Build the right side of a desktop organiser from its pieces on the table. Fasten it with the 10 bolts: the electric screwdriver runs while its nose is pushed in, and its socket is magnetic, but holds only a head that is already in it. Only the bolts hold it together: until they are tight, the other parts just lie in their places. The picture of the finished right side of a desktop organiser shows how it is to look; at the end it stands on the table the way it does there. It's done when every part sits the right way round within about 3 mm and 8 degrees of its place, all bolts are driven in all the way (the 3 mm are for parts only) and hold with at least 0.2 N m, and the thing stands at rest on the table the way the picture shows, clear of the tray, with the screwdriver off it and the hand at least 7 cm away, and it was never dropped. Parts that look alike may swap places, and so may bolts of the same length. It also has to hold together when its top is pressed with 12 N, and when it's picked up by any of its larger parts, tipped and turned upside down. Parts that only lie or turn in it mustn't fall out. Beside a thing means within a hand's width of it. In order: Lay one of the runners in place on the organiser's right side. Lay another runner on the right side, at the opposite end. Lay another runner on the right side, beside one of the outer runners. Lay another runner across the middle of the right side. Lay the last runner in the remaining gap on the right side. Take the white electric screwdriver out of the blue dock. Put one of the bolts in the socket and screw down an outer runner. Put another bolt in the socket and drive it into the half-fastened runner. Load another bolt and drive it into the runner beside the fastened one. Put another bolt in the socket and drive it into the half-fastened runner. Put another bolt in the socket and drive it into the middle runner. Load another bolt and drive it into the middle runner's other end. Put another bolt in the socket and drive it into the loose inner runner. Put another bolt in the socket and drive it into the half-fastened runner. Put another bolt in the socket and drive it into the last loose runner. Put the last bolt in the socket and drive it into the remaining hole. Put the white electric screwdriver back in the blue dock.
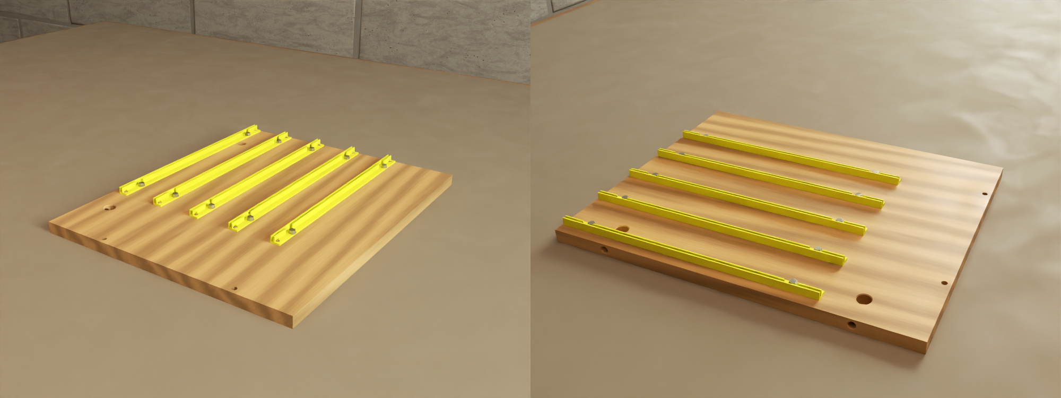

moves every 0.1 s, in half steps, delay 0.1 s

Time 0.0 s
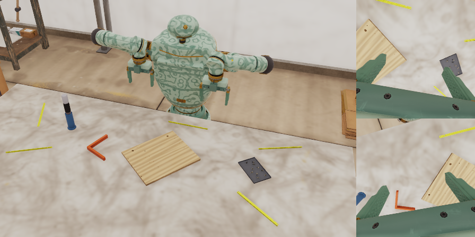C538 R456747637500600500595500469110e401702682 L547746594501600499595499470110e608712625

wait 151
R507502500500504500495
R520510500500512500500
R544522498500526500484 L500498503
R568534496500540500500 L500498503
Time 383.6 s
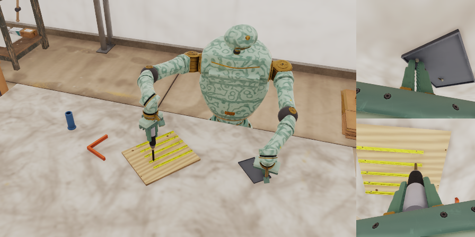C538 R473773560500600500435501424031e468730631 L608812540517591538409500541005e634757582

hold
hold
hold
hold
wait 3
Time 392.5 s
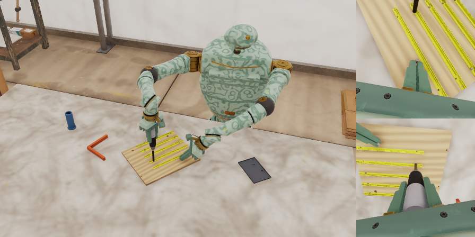C538 R474775560500600500435500424031e467731631 L507809563433574507510499600002e607749589

R500494500
R500492500
R500486500
R500472500
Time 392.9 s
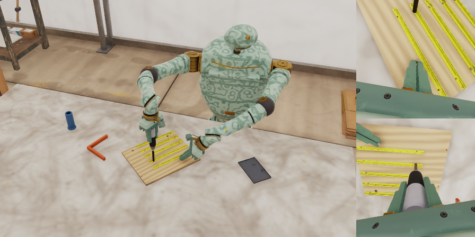C538 R474774560500600500435500424031e468730631 L507809563433574507510499600002e607748589

R502460501 L500506500
R509448504 L500498500
R523442510 L502488501
R547438520 L508468506500504500500
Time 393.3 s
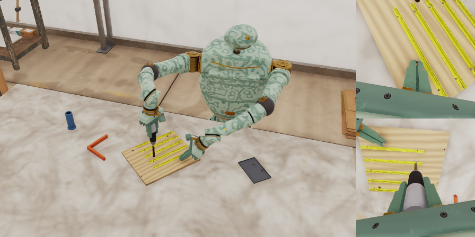C538 R475766560501600500435501424031e468727631 L507809563433574507510499600002e607748589

R570440530 L519452512500508503500
R581444536 L542444521501516508500
R584446535 L562444534503522512500e588474469
R585444536e508480499 L576442542505528516500
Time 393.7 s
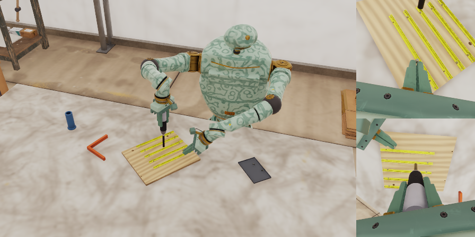C538 R489755566500600500435500424031e469720633 L512800566431572512517500599002e613743585

R586442539 L578438546507532518500e601498478
R584444538 L568444546508530516500
R586438539 L550442543504524515500
R583448540e528478486 L525466534503514510500e533518500
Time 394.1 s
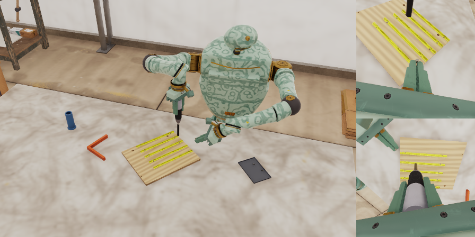C538 R509741575500600500435500424031e473712633 L528786576427562529538500593002e637741580

R580450530 L502480514
R572464521 L494492505
R562478514 L498496506500502500500
R543494502e523490490
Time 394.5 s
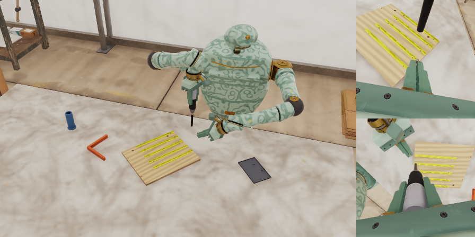C538 R522734579500600500435500424031e478709630 L528784578427560532540500592002e638742580

R528502496
R512502497
hold
hold
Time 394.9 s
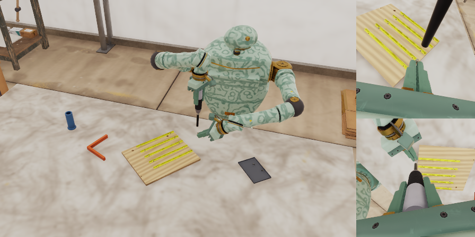C538 R527735578500600501435501424031e482707628 L528784578427560532540500591002e638742580

L500500500
hold
hold
hold
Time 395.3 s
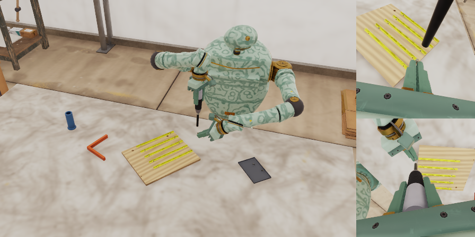C538 R527735579500600500435501424031e482708628 L528784578427560532540500591002e638742580

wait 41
R502500501
R503512500
R504524498
R504532498
R504534498
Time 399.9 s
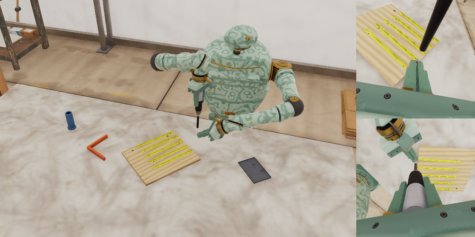C538 R528739578500600500435500424031e481711627 L528784578427560532540500591002e638742580

R503526500
R502516501
R502506501
R500504503
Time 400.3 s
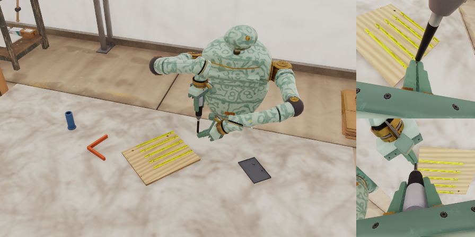C538 R528744578500600500435501424031e480714626 L528784578427560532540500591002e638742580

R500502503
R502502501
R502500501 L500496503
hold
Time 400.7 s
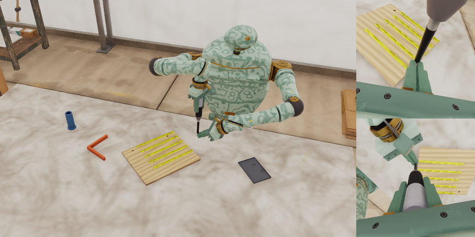C538 R528745578500600500435501424031e480715626 L528784578427561532540500591002e638742580

hold
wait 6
R502500501498498499500
R500498503498464499500
R500498503498418499500
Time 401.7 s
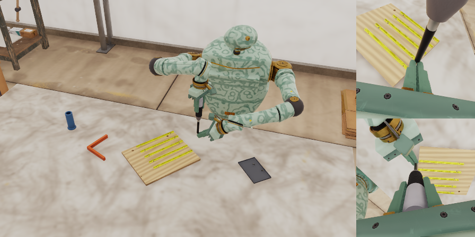C538 R528745578500600501436501424031e480714626 L528784578427561532540500591002e638742580

R500498503498392499500
R502498501498390499500
R502496501500432500500
R502496501498484499500
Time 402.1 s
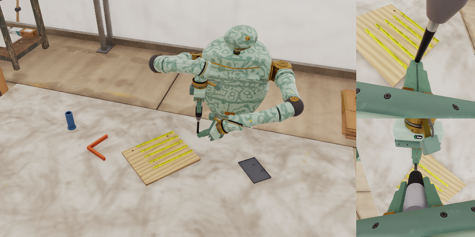C538 R528745578500600501498501400031e480711628 L528784578427560532540500592000e638742580

R500496500498472499500
R499498502498426499500
R500496503498394499500
R500496503497390500500e499492504
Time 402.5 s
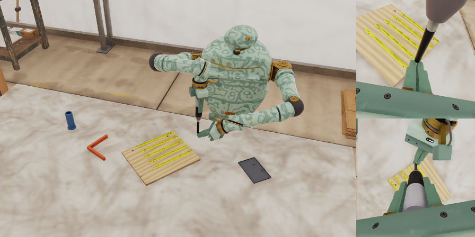C538 R528745578501600501531501405031e480709628 L528784578427560532540500592001e638742580

R502498501498432499500
R502498501498486499500
R500502500498512499500
hold
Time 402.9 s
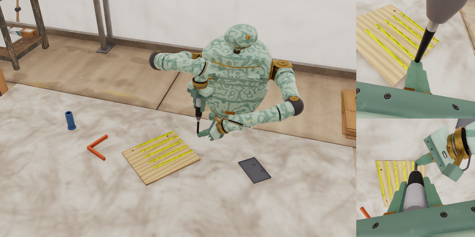C538 R528745578500600501571501430031e480708629 L529784578427560532540500592000e638742580

R502496501
R502494501497500500500
hold
hold
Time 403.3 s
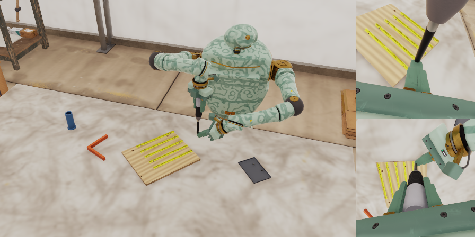C538 R528745578500600501569501427031e480708629 L529783578427560532540500592000e638742580

hold
hold
hold
hold
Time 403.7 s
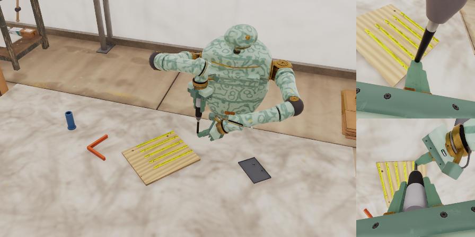C538 R528745578500600501569501427031e480708629 L528783578427560532540500592000e638742580

hold
R502496501
hold
hold
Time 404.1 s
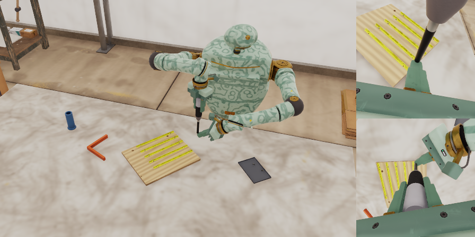C538 R528745578500600501569501427031e480708629 L528784578427560532540500591000e638742580

hold
L500500503500500500514
L500500500500500500509
hold
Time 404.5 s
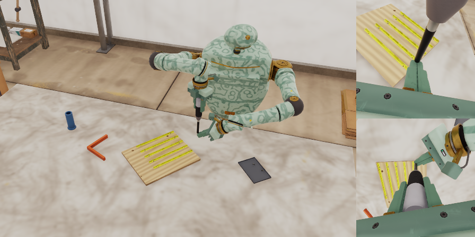C538 R528745578500600501569501427031e480708629 L528784578427561532540500591013e638742580

hold
L500498503
hold
L502498501
R502492501 L508490499
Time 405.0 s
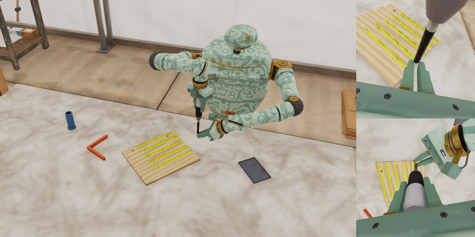C538 R528745578500600501569500427031e480709629 L528784578427561532540500591008e637742580

R499486502 L518482493
R494488505 L535472486498500496500
R486500509 L555466484494500488500
R469528514 L576468479491500476500
